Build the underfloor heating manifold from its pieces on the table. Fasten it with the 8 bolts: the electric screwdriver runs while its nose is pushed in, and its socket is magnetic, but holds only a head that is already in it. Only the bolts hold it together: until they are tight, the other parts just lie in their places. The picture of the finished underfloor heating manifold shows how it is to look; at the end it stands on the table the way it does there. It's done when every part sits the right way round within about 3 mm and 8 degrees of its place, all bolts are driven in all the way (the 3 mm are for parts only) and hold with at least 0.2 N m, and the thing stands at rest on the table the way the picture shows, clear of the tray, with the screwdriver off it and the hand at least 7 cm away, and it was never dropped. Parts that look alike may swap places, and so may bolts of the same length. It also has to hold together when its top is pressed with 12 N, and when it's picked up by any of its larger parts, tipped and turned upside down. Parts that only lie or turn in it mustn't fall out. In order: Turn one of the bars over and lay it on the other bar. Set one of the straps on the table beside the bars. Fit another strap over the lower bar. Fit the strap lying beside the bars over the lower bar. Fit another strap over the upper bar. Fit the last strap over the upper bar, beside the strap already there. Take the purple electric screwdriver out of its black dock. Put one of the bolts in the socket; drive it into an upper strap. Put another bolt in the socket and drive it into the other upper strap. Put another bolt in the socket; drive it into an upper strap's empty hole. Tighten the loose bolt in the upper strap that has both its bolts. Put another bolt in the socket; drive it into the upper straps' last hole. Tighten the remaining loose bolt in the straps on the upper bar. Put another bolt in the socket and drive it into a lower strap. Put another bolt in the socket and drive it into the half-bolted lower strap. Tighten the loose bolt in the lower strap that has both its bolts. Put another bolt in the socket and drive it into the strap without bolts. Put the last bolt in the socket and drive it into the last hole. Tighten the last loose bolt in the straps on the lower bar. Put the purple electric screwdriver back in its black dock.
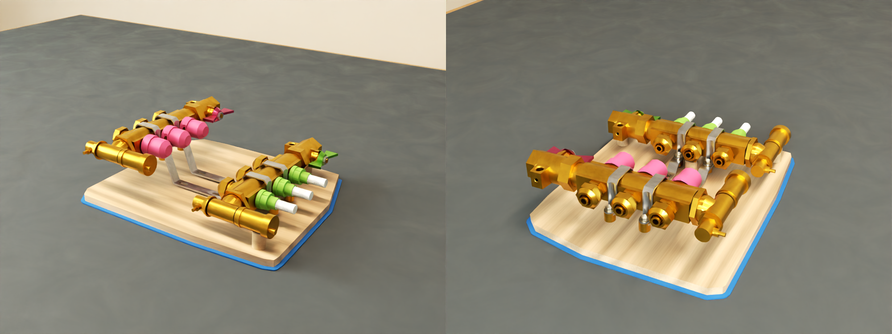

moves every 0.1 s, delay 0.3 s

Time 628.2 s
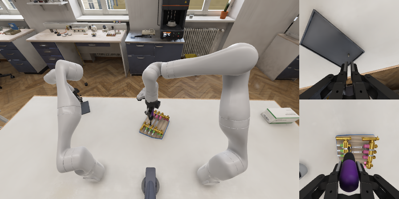C547 R500656366502600498544501590035e568543336 L344694429508598517409501541007e398581379

hold
R501504499
hold
hold
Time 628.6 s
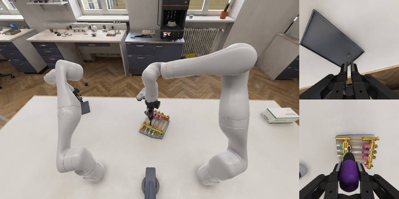C547 R500656366503600498544501590035e568543336 L344694429508598517409501541007e398581379

hold
hold
hold
hold
